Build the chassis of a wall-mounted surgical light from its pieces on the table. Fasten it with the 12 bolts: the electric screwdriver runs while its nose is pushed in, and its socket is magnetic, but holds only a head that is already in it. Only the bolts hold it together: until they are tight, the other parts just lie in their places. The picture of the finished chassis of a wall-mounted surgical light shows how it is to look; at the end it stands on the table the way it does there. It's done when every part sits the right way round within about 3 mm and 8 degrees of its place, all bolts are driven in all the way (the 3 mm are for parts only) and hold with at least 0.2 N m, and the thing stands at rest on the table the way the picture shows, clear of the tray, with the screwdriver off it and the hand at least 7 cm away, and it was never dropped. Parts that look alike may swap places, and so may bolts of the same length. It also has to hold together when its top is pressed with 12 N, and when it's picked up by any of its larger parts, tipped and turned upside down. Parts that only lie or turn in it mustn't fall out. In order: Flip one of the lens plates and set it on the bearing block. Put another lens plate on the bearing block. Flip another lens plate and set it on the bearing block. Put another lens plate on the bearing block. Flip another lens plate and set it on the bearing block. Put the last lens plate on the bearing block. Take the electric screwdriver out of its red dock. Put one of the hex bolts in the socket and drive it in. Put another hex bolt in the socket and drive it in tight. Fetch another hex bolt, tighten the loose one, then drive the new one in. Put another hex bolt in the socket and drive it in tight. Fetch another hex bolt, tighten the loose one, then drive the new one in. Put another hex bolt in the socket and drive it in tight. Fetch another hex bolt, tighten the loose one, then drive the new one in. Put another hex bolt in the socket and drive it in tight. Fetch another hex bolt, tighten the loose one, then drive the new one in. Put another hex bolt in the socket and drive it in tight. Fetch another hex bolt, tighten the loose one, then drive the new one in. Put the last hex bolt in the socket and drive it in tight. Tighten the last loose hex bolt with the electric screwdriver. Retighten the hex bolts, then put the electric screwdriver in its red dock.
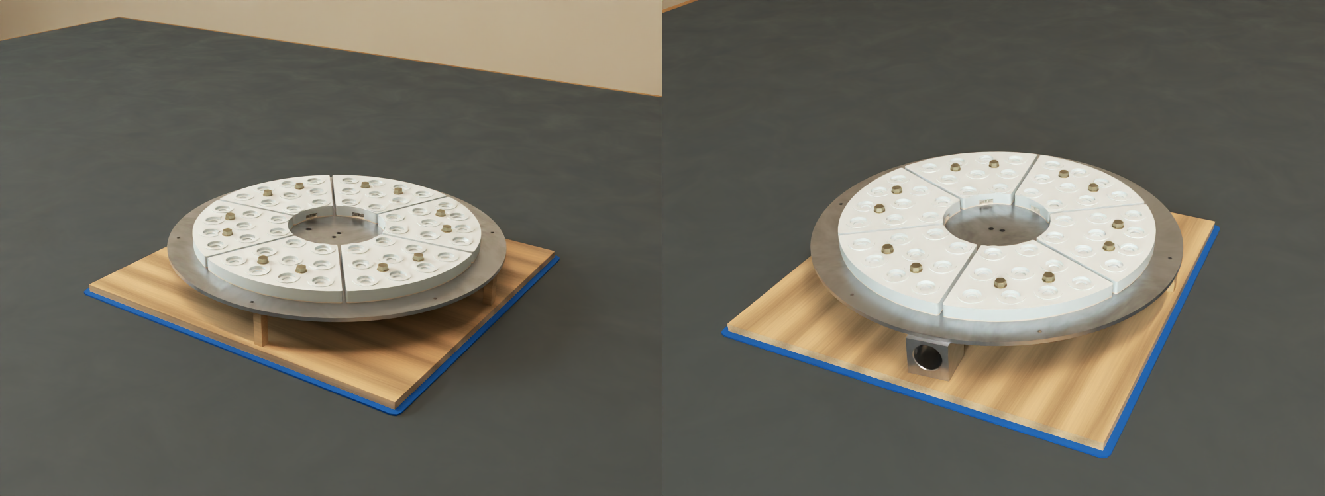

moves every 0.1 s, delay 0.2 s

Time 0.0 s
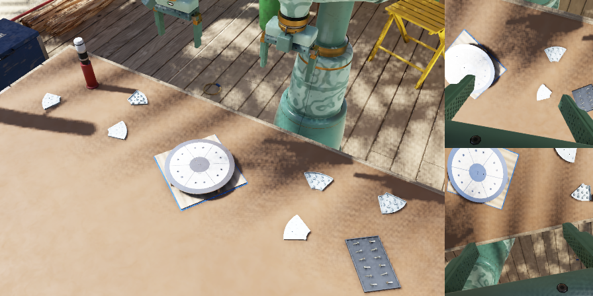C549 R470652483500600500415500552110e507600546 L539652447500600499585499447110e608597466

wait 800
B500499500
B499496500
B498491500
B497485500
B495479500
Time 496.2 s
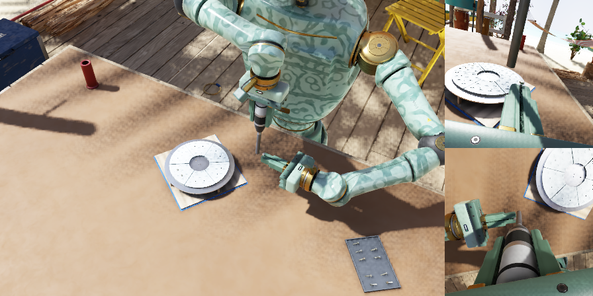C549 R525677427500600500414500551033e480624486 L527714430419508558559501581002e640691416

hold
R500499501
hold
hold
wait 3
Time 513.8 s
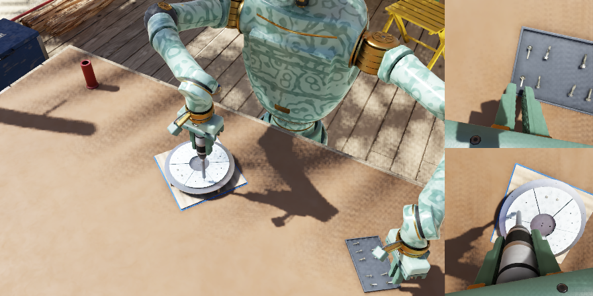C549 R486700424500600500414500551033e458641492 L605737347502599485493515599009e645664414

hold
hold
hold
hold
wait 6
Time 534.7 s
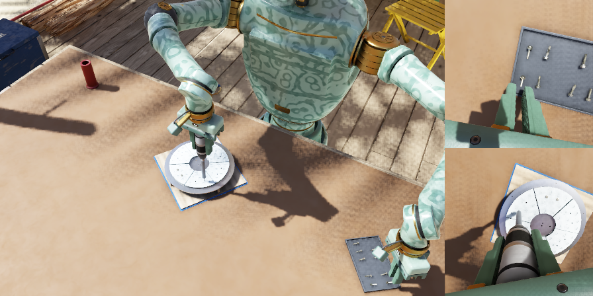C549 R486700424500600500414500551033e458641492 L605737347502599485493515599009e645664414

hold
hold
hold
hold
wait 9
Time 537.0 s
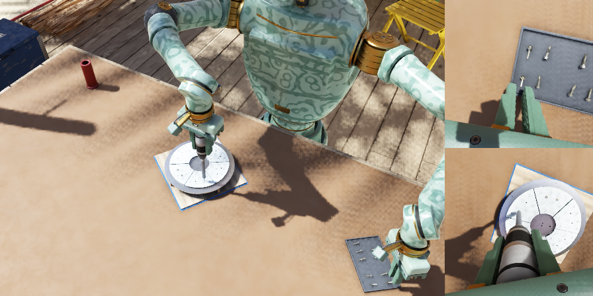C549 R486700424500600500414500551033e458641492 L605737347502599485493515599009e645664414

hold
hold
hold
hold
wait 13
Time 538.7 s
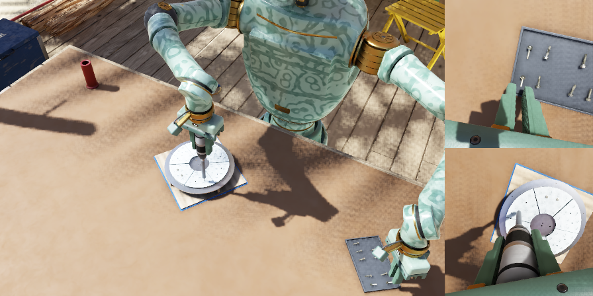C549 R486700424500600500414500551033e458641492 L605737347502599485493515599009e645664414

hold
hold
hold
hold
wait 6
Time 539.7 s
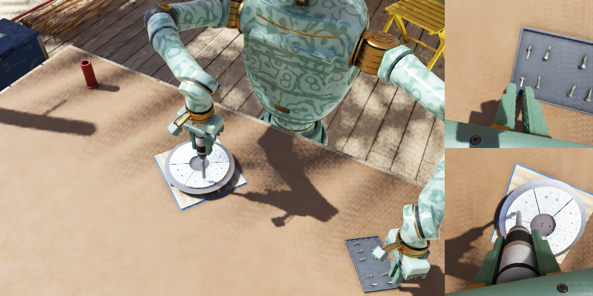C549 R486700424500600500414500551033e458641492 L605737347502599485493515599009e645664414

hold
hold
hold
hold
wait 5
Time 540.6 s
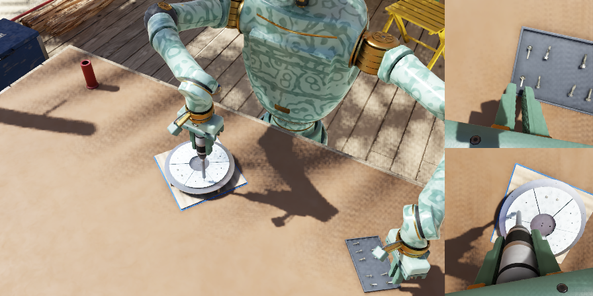C549 R486700424500600500414500551033e458641492 L605737347502599485493515599009e645664414

hold
hold
hold
hold
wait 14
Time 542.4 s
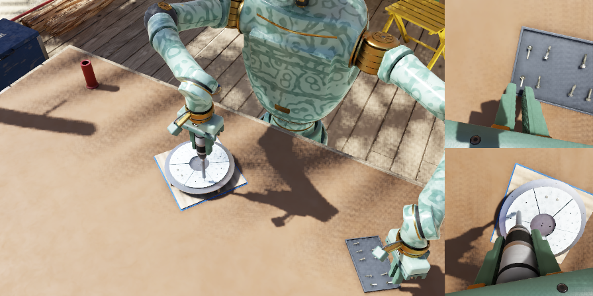C549 R486700424500600500414500551033e458641492 L605737347502599485493515599009e645664414

hold
hold
hold
hold
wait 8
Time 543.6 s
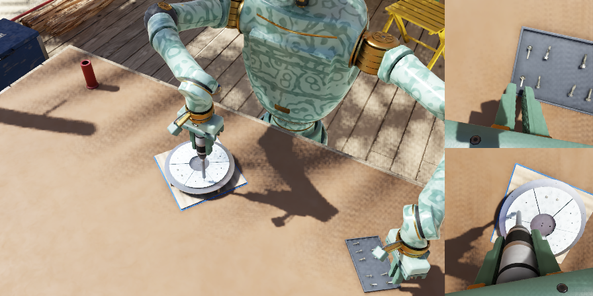C549 R486700424500600500414500551033e458641492 L605737347502599485493515599009e645664414

hold
hold
hold
hold
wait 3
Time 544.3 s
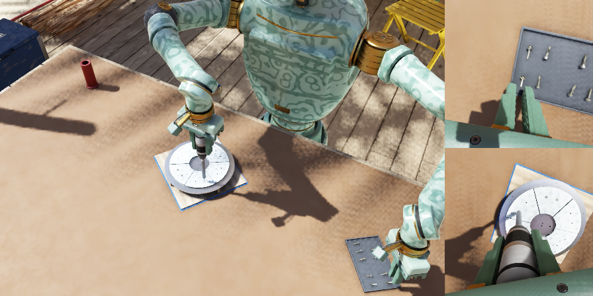C549 R486700424500600500414500551033e458641492 L605737347502599485493515599009e645664414

hold
hold
hold
hold
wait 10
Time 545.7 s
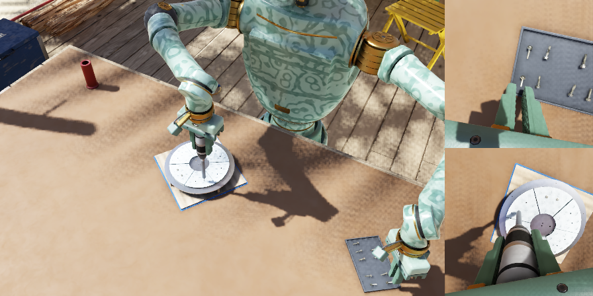C549 R486700424500600500414500551033e458641492 L605737347502599485493515599009e645664414

hold
hold
hold
hold
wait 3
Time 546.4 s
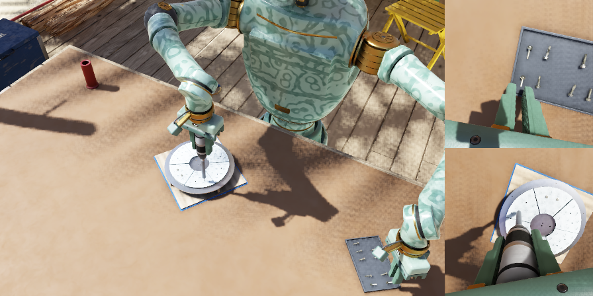C549 R486700424500600500414500551033e458641492 L605737347502599485493515599009e645664414

hold
hold
hold
hold
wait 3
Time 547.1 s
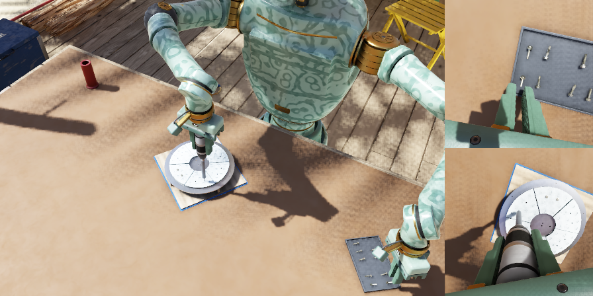C549 R486700424500600500414500551033e458641492 L605737347502599485493515599009e645664414

hold
hold
hold
hold
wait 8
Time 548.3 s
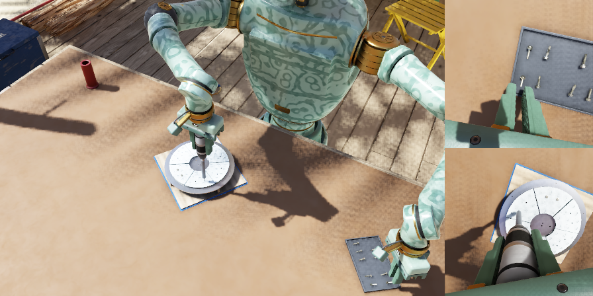C549 R486700424500600500414500551033e458641492 L605737347502599485493515599009e645664414

hold
hold
hold
hold
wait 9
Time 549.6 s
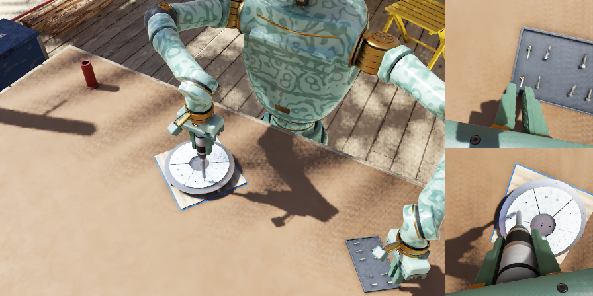C549 R486700424500600500414500551033e458641492 L605737347502599485493515599009e645664414

hold
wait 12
R500501500 L500500500
R500503500 L500503500
R500503500 L500506501
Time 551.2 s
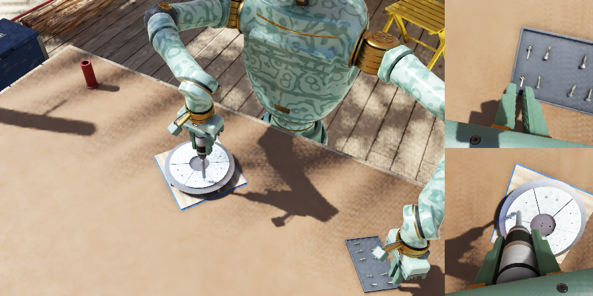C549 R486700424500600500414500551033e458641492 L605737347502599485493515599009e645664414

L500509501
L500509501
L500507501
L501505501
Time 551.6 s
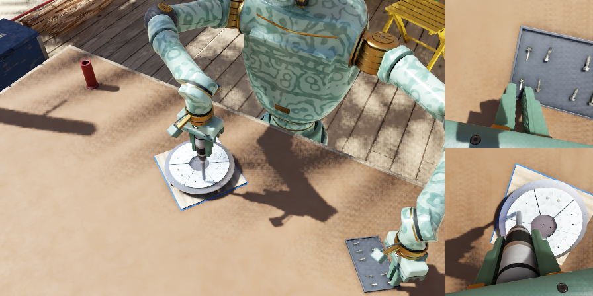C549 R486701423500600500414500551033e458642491 L605741347502599485493515599009e645665414

L501503501
L501502500
L500500500
hold
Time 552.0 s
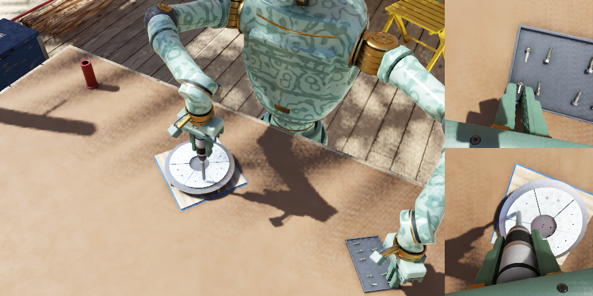C549 R486701423500600500414500551033e458642491 L605743348502599485493515599010e645666413

L500500500500500500497
hold
L500501500500500500504
L501500501503500500500
L501501503506500500500
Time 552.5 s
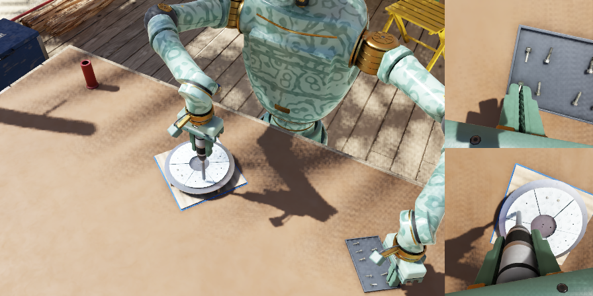C549 R486701423500600500414500551033e458642491 L605743347502599485493515599003e644667413

L500502503509500501500
L500502502511500501500
L500501502509500501500
hold
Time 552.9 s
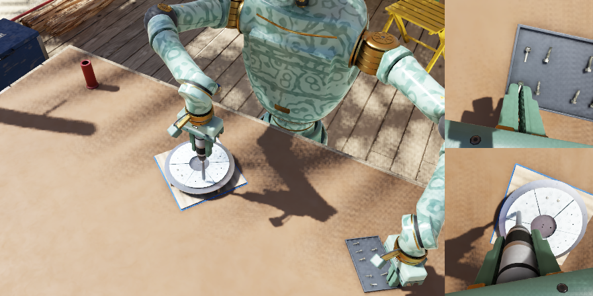C549 R485701423500600500414500551033e458642491 L605743348502600493493507599004e641667412

hold
L500500501500500500497
hold
hold
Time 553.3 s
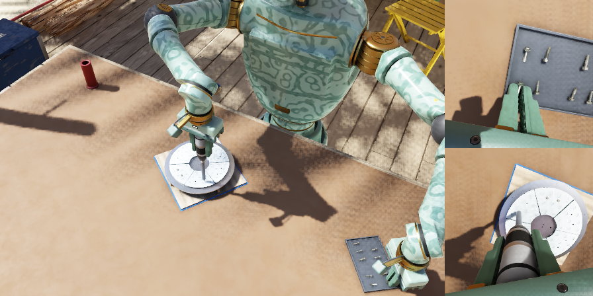C549 R486701423500600500414500551033e458642491 L605743348501600501493499600005e637668411

hold
hold
L500501501500500500509
hold
hold
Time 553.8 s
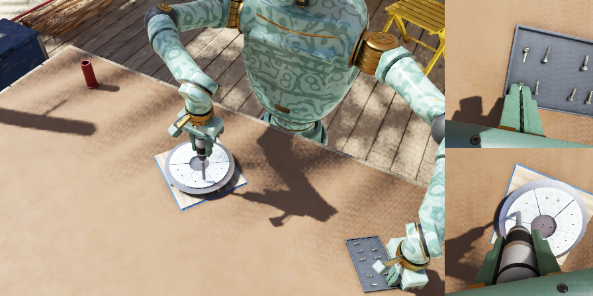C549 R486701423500600500414500551033e458642491 L605743348501600501493499600001e637668410

hold
hold
L501500500
L501500500500500500509
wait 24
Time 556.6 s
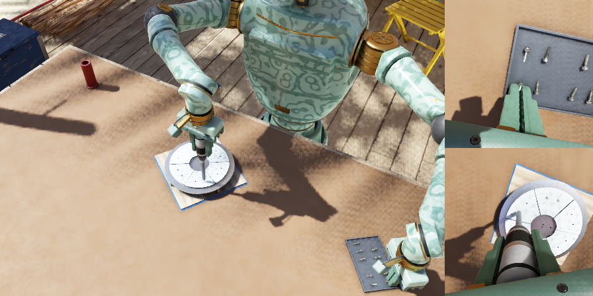C549 R485701423500600500414500551033e458642491 L605743348501600501493499600002e637668410

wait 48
R501500501
R501502501
R500503501
R500502501
hold
hold
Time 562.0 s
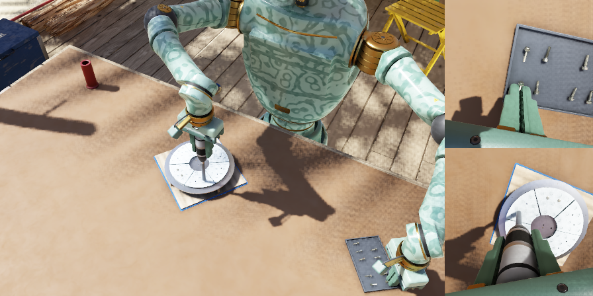C549 R486702424500600500414500551033e458643491 L605743348501600501493499600002e637668410

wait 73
R500500501 L500498501
R500502501 L500495501
R500505501 L498489503500500501500
R500507500 L494484506501501503500
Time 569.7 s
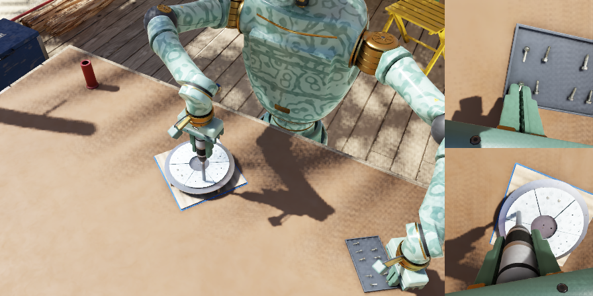C549 R486702424500600500414500551033e458643491 L605743348501600501493499600002e637668411

L487483513502502507500
L480484520503503511500
R500504500 L474487527504505514500
L469489531505506517500
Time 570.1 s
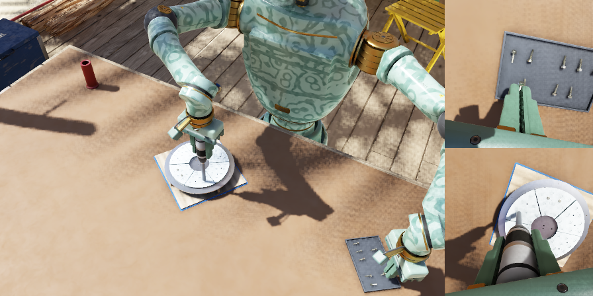C549 R486703424500600500414500551033e458644491 L602737352494600503495497600002e640665412

R499504501 L467491533505506518500
L467491534506505519500
R500504501 L467491534506505519500
L467491534505506519500
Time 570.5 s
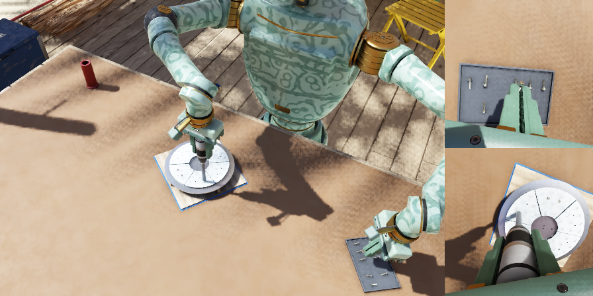C549 R486703424501600500414501551033e458644491 L589733365472596510504491599002e649665415

L467491534505506519500
L468490534505506519500e510504507
R500504500 L468490534505505519500
L467490534504504519500
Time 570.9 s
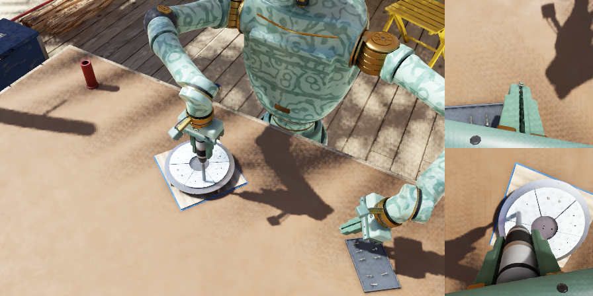C549 R486704424500600500414500551033e457644491 L576729380450584521516485598002e654668419

L467490535503504520500
R500504501 L468489534503504520500
L468489533502503520500
L468489533502502520500
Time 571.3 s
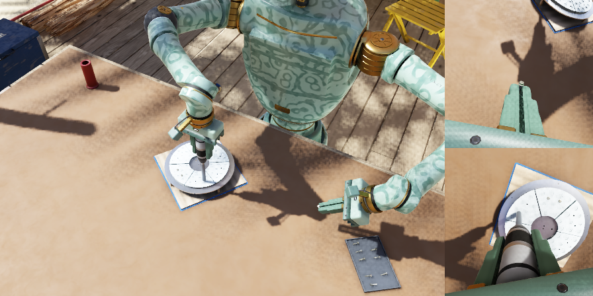C549 R486704424500600500414500551033e458644491 L563724394431566528526486596002e658671421

R499504500 L469489534502502521500
L470489533502503520500
L470490533502503520500e495515499
R500504501 L470489534502502520500
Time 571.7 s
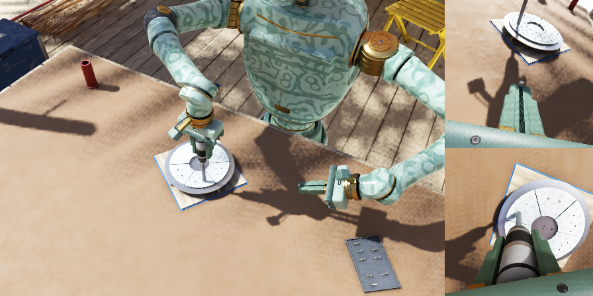C549 R486704424501600500414501551033e457644491 L551720408416544533533491594002e659675423

L472489532502502519500
R500504501 L475491528502502517500
L481493521501502513500
R500505500 L488495514501501509500
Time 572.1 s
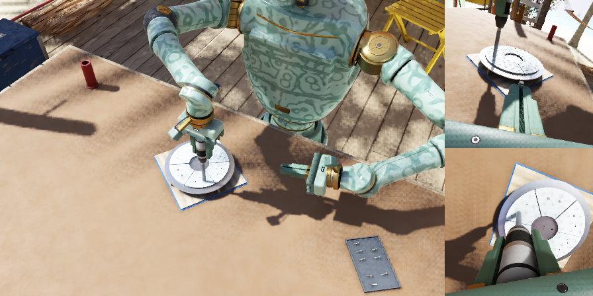C549 R486704424500600499414501551033e457644491 L539715422409519538538498592002e656683422

L493497508501500505500
hold
hold
hold
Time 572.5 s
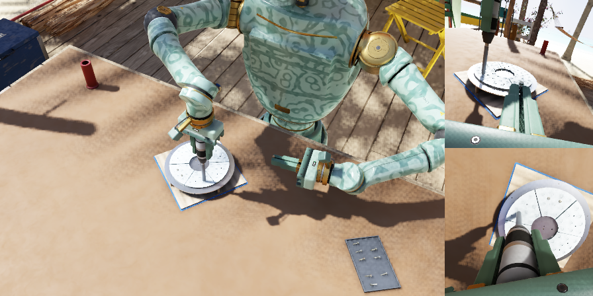C549 R486704424500600500414500551033e457644491 L535713427408508539539501592002e653690423

R500504501
hold
R500502501
R500498501
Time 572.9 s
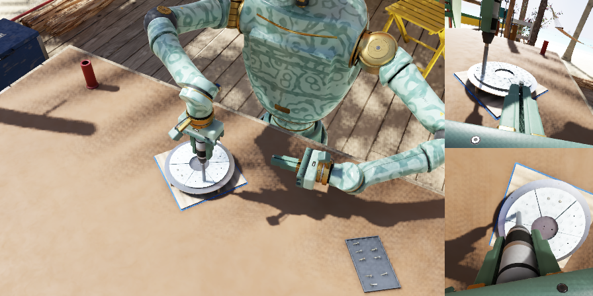C549 R486704424500600500414500551033e457644491 L535713427408508539539501592002e653690423

R500497501
hold
hold
hold
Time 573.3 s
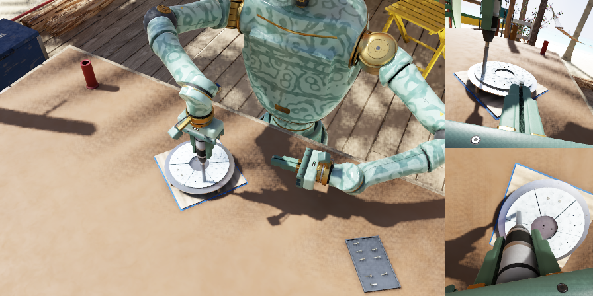C549 R486703424500600500414501551033e457644491 L534714427408508539539501592002e653690423

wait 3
R500499501
R500497500
R500492500
R500487501
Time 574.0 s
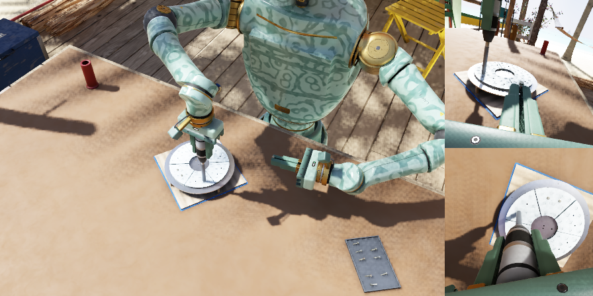C549 R486703424500600500414501551033e457644491 L534714427408508539539501592002e653690423

R500483501
R500483501
R503480501
R507476501
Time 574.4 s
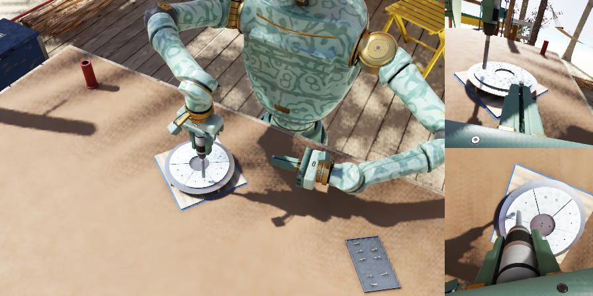C549 R485698424500600500414500551033e458642492 L534713427408508539539501592002e653690423

R514473502
R521471503
R531472504
R538474504
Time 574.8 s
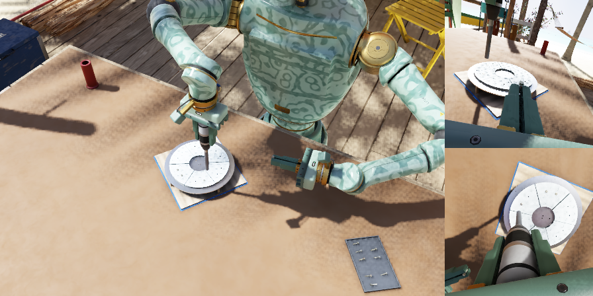C549 R488690424500600500414500551033e460636492 L534714427408508539539501592002e653690423

R544479505
R546484505
R544489505 L498500502
R540491505 L494500503
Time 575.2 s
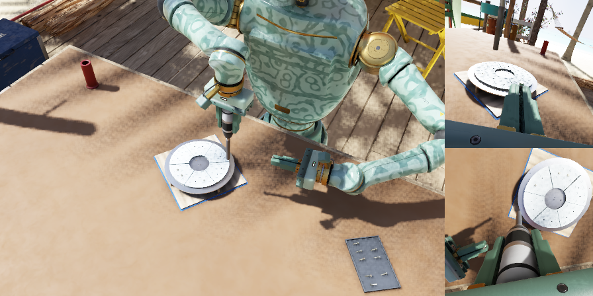C549 R506679425500600500414500551033e469628490 L534714427408508539539501592002e653690423

R534495505 L488500506
R526498504 L483500507
R518500503 L484501507
R511500502 L487500505
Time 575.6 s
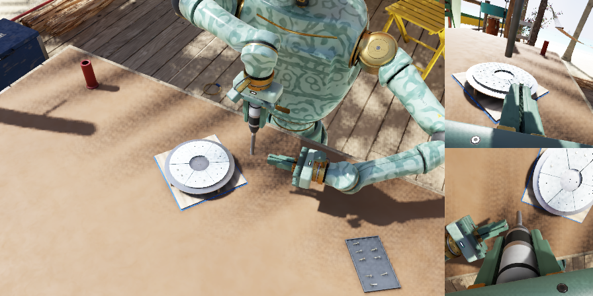C549 R522677427500600500414500551033e479624487 L531714429408508539539501592002e651691422

R506499502 L493499503
L497499502
hold
R500499500
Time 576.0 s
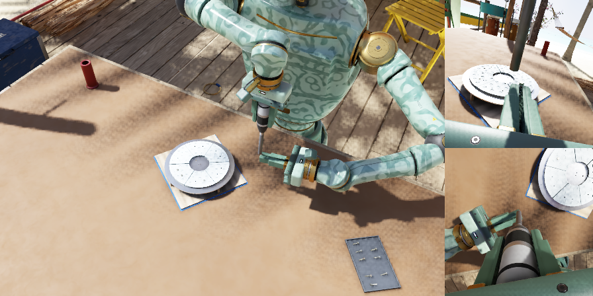C549 R526677427500600500414500551033e482624486 L526714430408508539539501592002e647693420

hold
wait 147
R501499502
R501500503
R502501505
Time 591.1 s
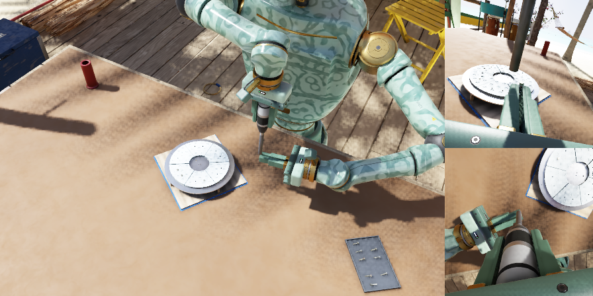C549 R526677427501600500414500551033e482624486 L526714430408508539539501592002e646693420

R503502507
R503504508
R502505506
R501505504
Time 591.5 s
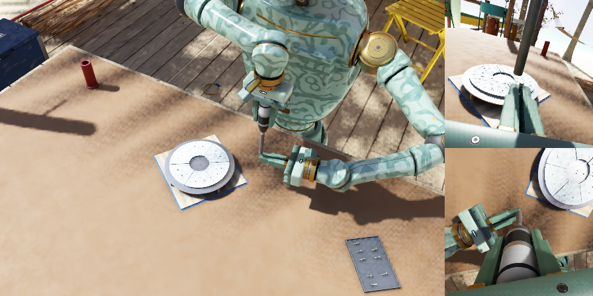C549 R527678429501600500414500551033e481624486 L526714430408508539539501592002e646693420

R501506502
R500506501
R500506501
R500504501
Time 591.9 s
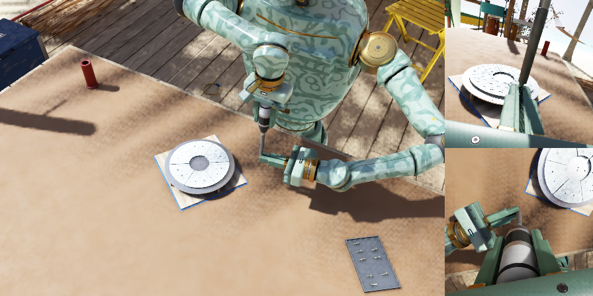C549 R527681430501600500414501551033e480624486 L526714430408508539539501592002e646693420

hold
hold
hold
hold
hold
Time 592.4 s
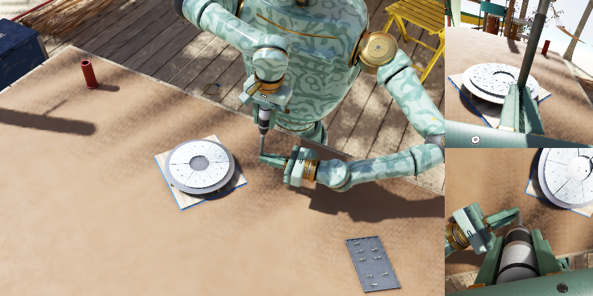C549 R527682430501600500414501551033e479625486 L526714430408509539539501592002e646693420

hold
R501499501
R501497501
hold
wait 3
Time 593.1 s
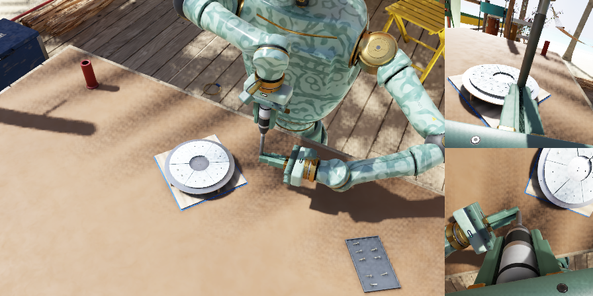C549 R527681430500600500414500551033e480625486 L526714430408508539539501592002e647693420

R500499501
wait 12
L500499501500500500515
L500499501500500500507
hold
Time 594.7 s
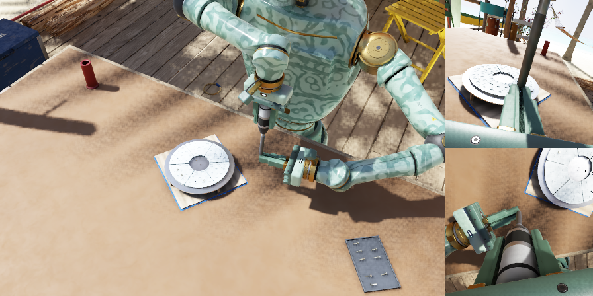C549 R527681430500600500414500551033e480625486 L526714430408508539539501592002e646693420

L501500501500500500497
L501499500
L504499499500500500497
L508499497
